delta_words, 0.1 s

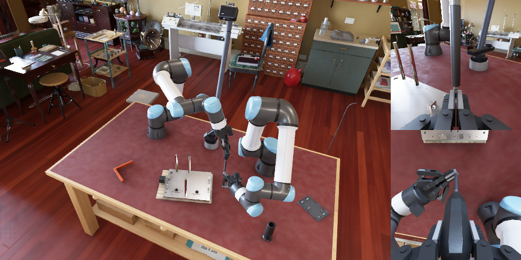R 184 918 1048, 34 94 -4, 9 1 100, 32. L 196 1119 1027, -42 13 90, 91 1 42, 2. Camera 1252, 1 61 79, 100 -2 0

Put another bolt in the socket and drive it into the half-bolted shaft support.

R up 1 close 10 L right 1 up 4 close 2
